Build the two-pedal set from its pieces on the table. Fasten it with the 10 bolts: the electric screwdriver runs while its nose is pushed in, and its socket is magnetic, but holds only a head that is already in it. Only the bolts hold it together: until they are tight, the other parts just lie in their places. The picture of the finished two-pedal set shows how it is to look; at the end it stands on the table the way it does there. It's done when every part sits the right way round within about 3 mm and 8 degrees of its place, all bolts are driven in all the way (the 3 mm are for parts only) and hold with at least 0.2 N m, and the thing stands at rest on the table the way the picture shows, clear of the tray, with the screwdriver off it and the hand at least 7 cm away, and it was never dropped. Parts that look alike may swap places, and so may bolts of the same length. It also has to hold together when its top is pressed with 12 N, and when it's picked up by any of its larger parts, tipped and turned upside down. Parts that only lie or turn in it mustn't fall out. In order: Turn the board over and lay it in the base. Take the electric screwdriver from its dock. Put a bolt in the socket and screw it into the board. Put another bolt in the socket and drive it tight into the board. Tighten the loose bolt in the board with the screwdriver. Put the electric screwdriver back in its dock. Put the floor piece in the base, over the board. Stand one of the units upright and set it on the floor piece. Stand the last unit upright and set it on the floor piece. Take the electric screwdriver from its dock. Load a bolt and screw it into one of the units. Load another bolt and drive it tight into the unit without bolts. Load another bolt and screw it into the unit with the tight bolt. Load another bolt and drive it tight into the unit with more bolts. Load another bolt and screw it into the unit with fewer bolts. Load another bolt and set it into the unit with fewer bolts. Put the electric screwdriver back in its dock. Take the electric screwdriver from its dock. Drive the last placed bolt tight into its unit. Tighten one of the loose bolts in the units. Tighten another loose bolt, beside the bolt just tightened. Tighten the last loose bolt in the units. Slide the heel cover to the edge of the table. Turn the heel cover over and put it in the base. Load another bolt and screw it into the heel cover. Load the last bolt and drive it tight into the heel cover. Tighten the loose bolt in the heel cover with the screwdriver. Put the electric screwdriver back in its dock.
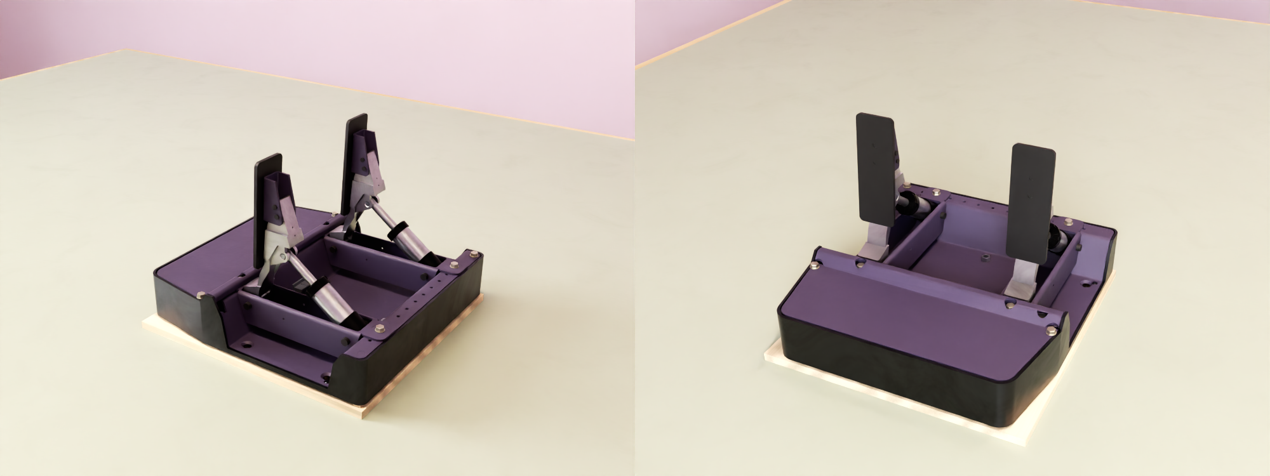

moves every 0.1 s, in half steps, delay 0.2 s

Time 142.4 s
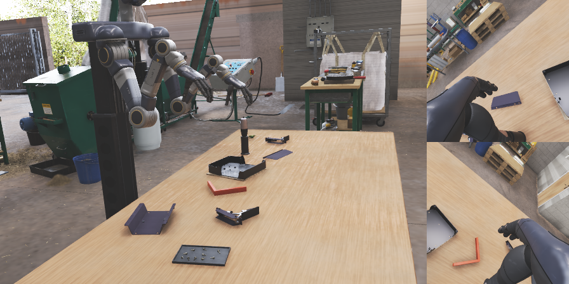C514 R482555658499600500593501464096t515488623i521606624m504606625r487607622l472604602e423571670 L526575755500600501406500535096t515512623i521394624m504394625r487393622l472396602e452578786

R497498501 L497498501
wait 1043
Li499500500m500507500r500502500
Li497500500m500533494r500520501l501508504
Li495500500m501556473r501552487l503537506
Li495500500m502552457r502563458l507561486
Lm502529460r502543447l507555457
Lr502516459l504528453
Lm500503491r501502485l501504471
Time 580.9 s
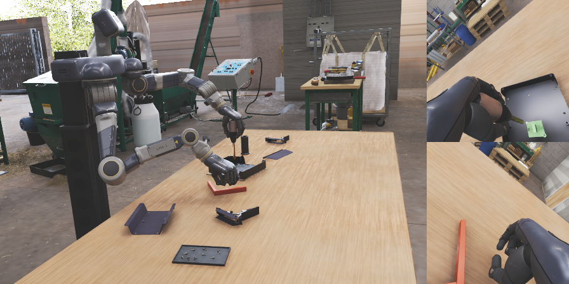C514 R506635612509599504593493463002t518534607i518559608m506544574r490540566l479539560e402608599 L517605707500600500404500527027t515476624i524434626m506434625r490457556l478458551e461542787

R476504399503542497500
R478502397503544499500
R478502399503544499500
R477502401503544499500e502494488
R474502402503544499500
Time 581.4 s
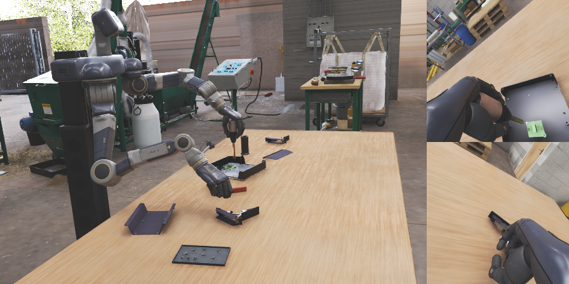C514 R501636587512599504573493432002t518534607i518559608m506544574r490540566l479539560e398609600 L517605707500600501404500527027t515476624i524434626m506434625r490457556l478458551e461542787

R475500400503542497500
R476502403503542497500
R476502403501544498500e515482474
R474502402501544498500
R471500399503544497500
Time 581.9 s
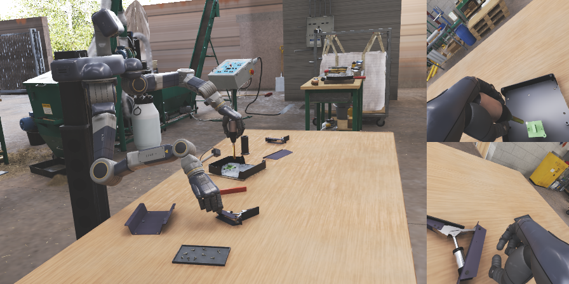C514 R495637559515599502540495408002t518534607i518559608m506544574r490540566l479539560e399607597 L517605707500600501404500527027t515476624i524434626m506434625r490457556l478458551e461542787

R473500402503544497500
R474502402503542499500e529470466
R475504400503542499500
R476504399503544497500
R476502405503542497500
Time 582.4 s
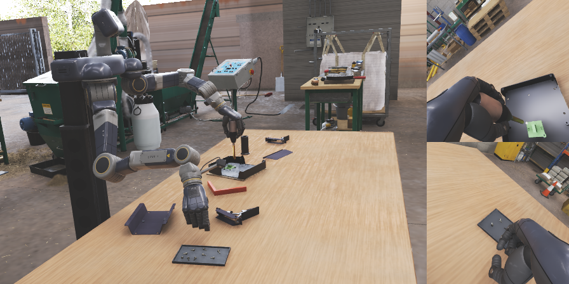C514 R488638532517599498499498400002t518534607i518559608m506544574r490540566l479539560e405601590 L517605707500600501404500527027t515476624i524434626m506434625r490457556l478458551e461542787

R479498425501534498500
R486496449501524498500
R491496476
hold
R497498501
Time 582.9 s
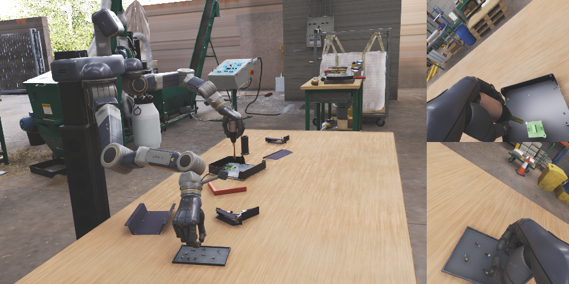C514 R484639511518598495469501405002t518534607i518559608m506544574r490540566l479539560e416591582 L517605707500600501404500527027t515476624i524434626m506434625r490457556l478458551e461542787

hold
Lm501507497
hold
hold
hold
hold
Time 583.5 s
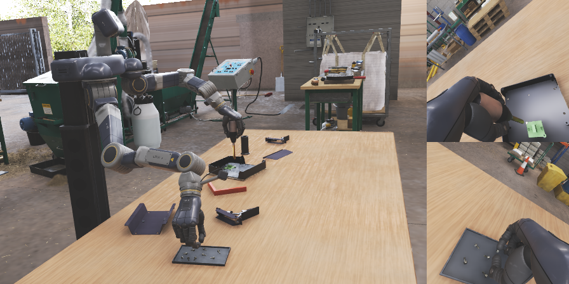C514 R484639511518598495469501405002t518534607i518559608m506544574r490540566l479539560e415591582 L517605707500600501404500527027t515476624i524434626m507433625r490457556l478458551e461542787

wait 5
Lt503479494
hold
hold
hold
R500502500
R504508499500498500500
R509516499500496500500
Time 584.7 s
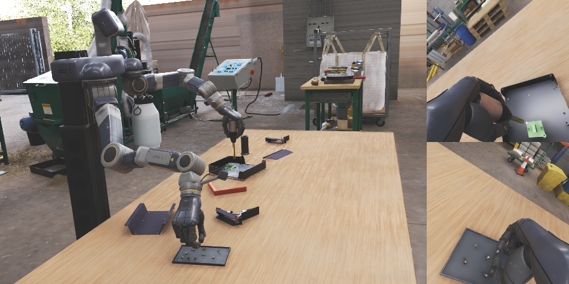C514 R484639511518598495469501405002t518534607i518559608m506544574r490540566l479539560e415591582 L517605707500600501404500527027t516476624i524434626m507433625r490457556l478458551e461542787

R511520498498496499500
R510520497498496499500
R506518500500496500500
R504516501
R499514502
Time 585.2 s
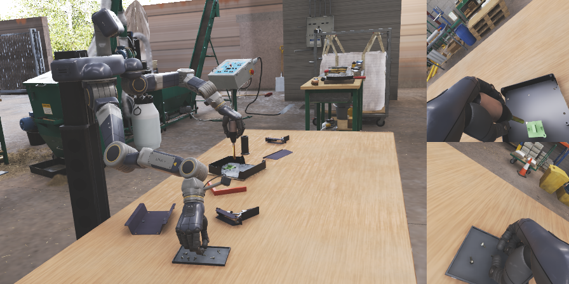C514 R487644509518598495472500404002t518534607i518559608m506544574r490540566l479539560e418590582 L517605707500600501404500527027t516476624i524434626m507433625r490457556l478458551e461542787

R497510501
R499508502
hold
hold
R497500501
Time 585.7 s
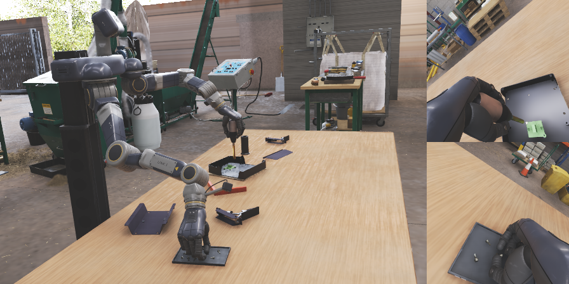C514 R487647509518598496473501404002t517535607i518559608m506544574r490540566l479539560e419589583 L517605707500600501404500527027t516476624i524434626m507433625r490457556l478458551e461542787

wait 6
R497502503
hold
R497502501
Rt500499500
Ri500501500
hold
hold
Ri499501500
Rt499499501
Rt500501501i500499501
Rt500502500i500498500m500500499l500500499
Rt500504498i501496498m500500497r500500497l501500497
Rt500504498i501496498
Rm500500497r500500497l501501497
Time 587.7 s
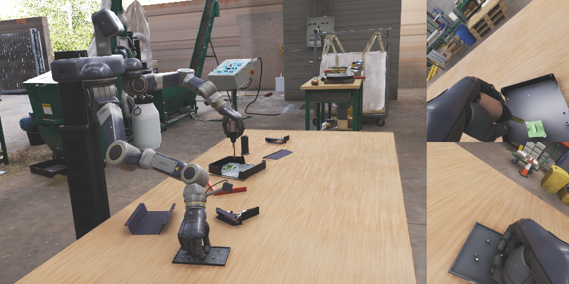C514 R487648510518598495473501404000t518536606i518558607m506544574r490540566l478539559e420589583 L517605707500600501404500527027t516476624i524434626m507433625r490457556l478458551e461542787

Rm500500497r500500497l501501497
Rt500501500i500499500m500500497 Lm499507498
Rt500501500i500499500m500500497r500500497l500500498
Rt500502500i500498500m500500497r500500497l500500498
Rm500500497l500500498
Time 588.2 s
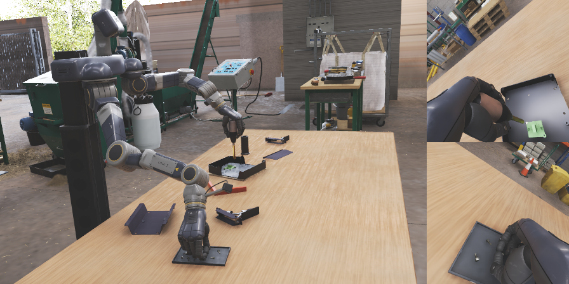C514 R487648510518598496473501404000t518540604i519555606m506544569r490540561l480540555e420590583 L517605707500600501404500527027t516476624i524434626m506433625r490457556l478458551e461542787

Rm500500497r500501497l500501498
Rt500502500i500498500m500500497
Rm500501498
Rm500501498r499501499l500501499
Rt500503499i500497499m500501499
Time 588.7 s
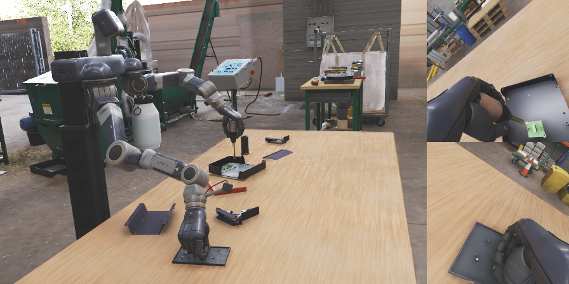C514 R487648510518598496473501404000t518540605i519554606m507544564r490541557l479541552e420589583 L517605707500600501404500527027t516476624i524434626m506433625r490457556l478458551e461542787

Rr499501499
Rr500502499
Rt500502499r500501500
R499498504i500498499m500500501l500500501
R497494503m500500502r500499502e498494495
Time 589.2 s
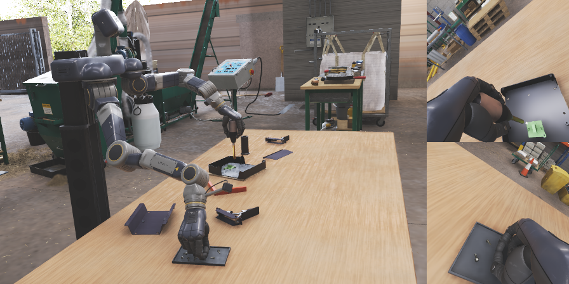C514 R487648510518598496473501404000t518541605i519554607m507545563r490543556l478542551e420589583 L517605707500600501404500527027t516476624i524434626m506433625r490457556l478458551e461542787

R497492501t500501500i500499500m500499503l500499502
R498488499m500499503r500499502l501499502
R498486499r500500502l501499502
R498484499i500498499m500500502r500500502
R497482501l500500501 Lt502479494
